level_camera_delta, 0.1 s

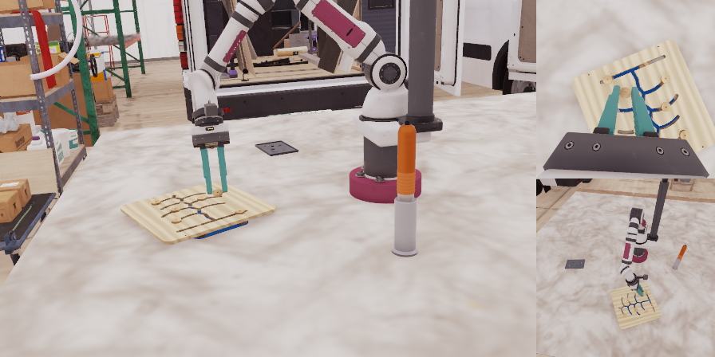R -135 367 1087, 8 89 -46, -99 2 -13, 21. Camera 443, -2 31 95, 100 6 0

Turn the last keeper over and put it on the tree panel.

R483506461481492497495
